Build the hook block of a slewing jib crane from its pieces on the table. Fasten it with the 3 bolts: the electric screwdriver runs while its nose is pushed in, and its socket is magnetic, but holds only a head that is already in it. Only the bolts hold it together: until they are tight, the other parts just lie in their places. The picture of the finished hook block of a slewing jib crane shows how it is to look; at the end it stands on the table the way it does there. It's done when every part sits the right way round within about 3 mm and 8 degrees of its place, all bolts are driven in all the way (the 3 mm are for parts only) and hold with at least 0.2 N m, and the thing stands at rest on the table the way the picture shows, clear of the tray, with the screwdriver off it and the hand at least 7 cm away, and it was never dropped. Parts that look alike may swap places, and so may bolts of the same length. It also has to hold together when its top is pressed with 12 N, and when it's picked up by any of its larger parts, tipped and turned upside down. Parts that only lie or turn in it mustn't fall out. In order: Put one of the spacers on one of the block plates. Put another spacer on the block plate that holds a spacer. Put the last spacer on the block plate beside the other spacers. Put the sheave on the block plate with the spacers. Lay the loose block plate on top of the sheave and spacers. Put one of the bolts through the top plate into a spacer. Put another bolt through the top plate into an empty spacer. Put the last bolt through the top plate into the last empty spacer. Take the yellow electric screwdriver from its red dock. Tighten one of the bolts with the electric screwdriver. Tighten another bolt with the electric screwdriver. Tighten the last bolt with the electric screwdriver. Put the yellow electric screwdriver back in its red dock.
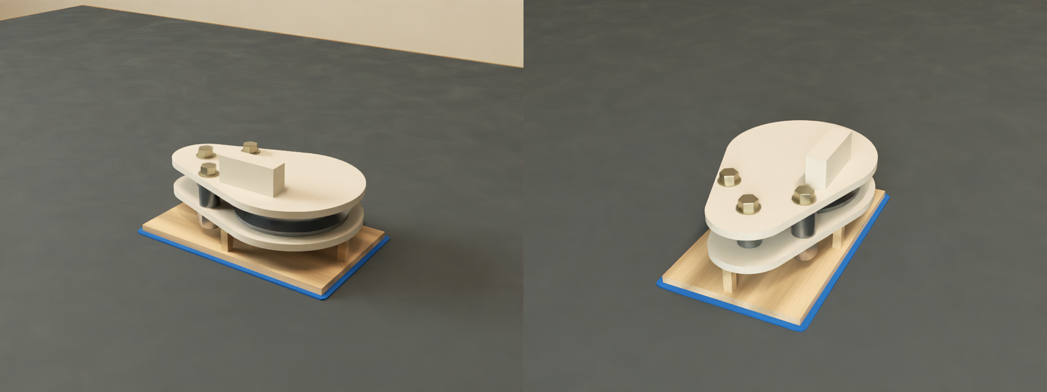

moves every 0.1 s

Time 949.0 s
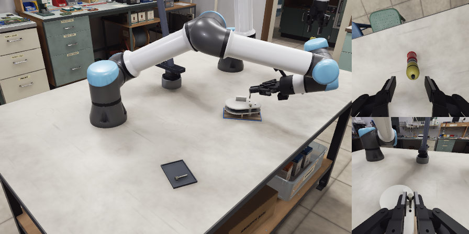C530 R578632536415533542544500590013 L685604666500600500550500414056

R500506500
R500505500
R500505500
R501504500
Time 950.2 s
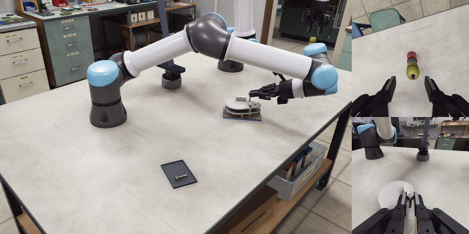C530 R579636536415533542544501590013 L685604666500600500550500414056

R500502501
hold
R500502500
R500502500
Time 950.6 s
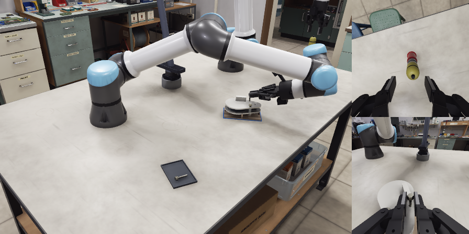C530 R579637536415533542544501590013 L685604666500600500550500414056

R500502500
R500503500
R500504500
R500504500
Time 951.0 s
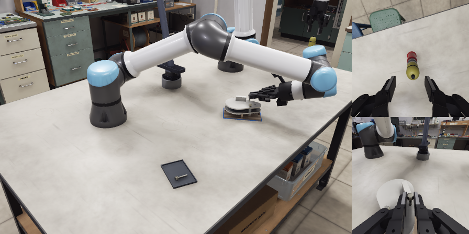C530 R578638536415533542544501590013 L685604666500600500550500414056

R500504500
R500505500
R500505500
R500505500
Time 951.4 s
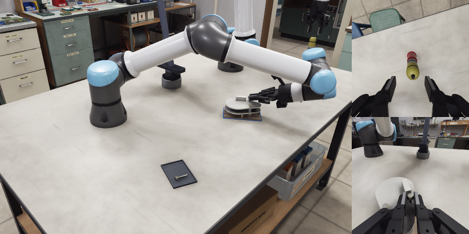C530 R579641536415533542544501590013 L685604666500600500550500414056

R500504500
R500504500
hold
hold
